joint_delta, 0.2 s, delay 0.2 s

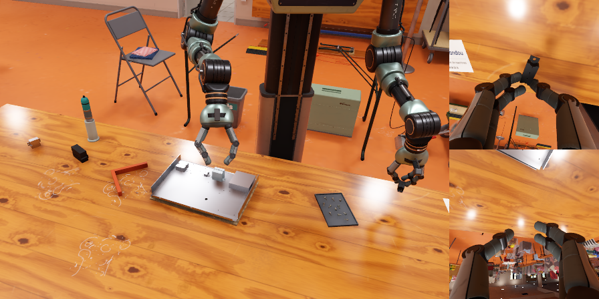R joints -24 21 123 12 -63 -77, 421 -298 252, 56 0 -83, 0 100 0, 33, tips 0 -26 145, 12 25 147, -12 25 147. L joints -7 6 87 -2 -89 75, 333 309 89, -15 14 -98, -27 -96 -9, 8, tips 0 17 146, 12 -11 147, -12 -4 145. Torso joints 932. Base. Camera 1204 -332 827, -82 5 -57, 6 100 2

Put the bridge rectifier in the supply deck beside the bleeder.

R498506500503503504499t500500500i500500500m500500500 L498497503497499500492t500495498i500509497m500500500 B491456483
